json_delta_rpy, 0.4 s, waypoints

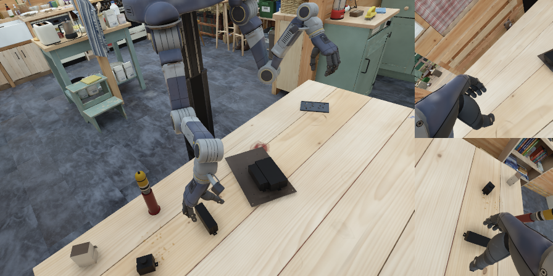R 472 -434 875, 14 30 -94, -39 -86 -33, 90, tips 15 -6 125, 21 100 126, 4 99 126, -13 100 122, -27 99 105. L 444 268 1083, 0 0 -100, -98 18 0, 54, tips 15 -12 124, 21 -81 125, 4 -81 126, -13 -82 122, -27 -84 109. Base. Camera 885 -703 1562, -62 47 -62, 67 73 -12

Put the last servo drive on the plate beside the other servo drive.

{"right": {"position": {"x": 60.3, "y": 17.0, "z": -15.5}, "rotation": {"roll": -17.0, "pitch": 1.7, "yaw": 9.6}, "thumb": {"thumb_x": 0.1, "thumb_y": 0.9, "thumb_z": 0.0}, "middle": {"middle_x": 0.0, "middle_y": 0.2, "middle_z": 0.0}, "ring": {"ring_x": 0.1, "ring_y": 0.2, "ring_z": 0.0}, "little": {"little_x": -0.1, "little_y": 0.4, "little_z": -0.4}}, "left": {"position": {"x": 0.3, "y": 0.2, "z": -0.2}, "thumb": {"thumb_x": 0.1, "thumb_y": -0.1, "thumb_z": 0.0}, "index": {"index_x": -0.8, "index_y": -0.5, "index_z": -0.2}, "ring": {"ring_x": 0.0, "ring_y": -0.2, "ring_z": 0.0}}, "base": {"forward": 0.0, "left": 0.3, "turn_left": 0.0}}
